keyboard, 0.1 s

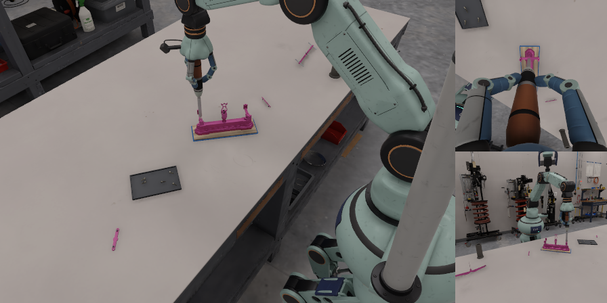R -94 616 893, -1 100 0, 34 1 94, 22, tips 0 -27 145, 13 6 143, -14 7 143. Base. Camera 836, 0 73 69, 100 1 0

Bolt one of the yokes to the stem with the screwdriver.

> w1 x15
